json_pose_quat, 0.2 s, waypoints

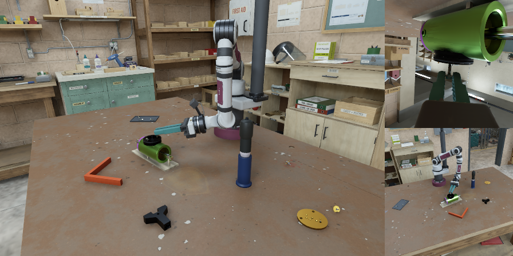R 381 33 108, 78 -59 -18, 60 80 0, 11. Camera 679 774 408, -48 -80 -35, -85 52 -3
{"arm": {"position": [0.381, 0.033, 0.108], "rotation": [0.608, 0.243, 0.727, -0.205], "gripper": 0.011}}

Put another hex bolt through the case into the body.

{"arm": {"position": [0.382, 0.035, 0.104], "rotation": [0.606, 0.247, 0.728, -0.205], "gripper": 0.000}}
